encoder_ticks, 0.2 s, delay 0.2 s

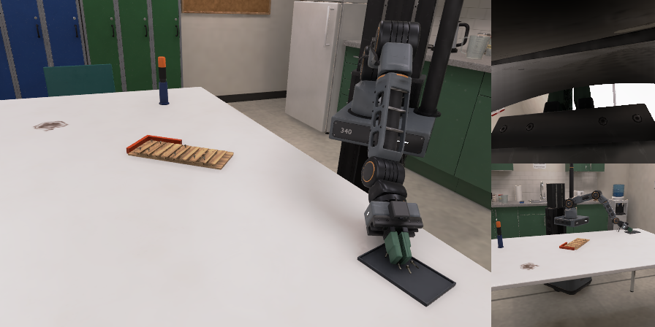R joints -15 65 82 156 29 15, 700 205 26, 77 40 -49, -47 88 0, 7. Torso joints 480. Base. Camera 1357 215 469, -80 -43 -41, -49 87 3
1881,2790,2980,3818,2375,2217,7,480,0,0,2048

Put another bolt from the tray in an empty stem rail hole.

1881,2781,2986,3816,2372,2220,0,480,0,0,2048
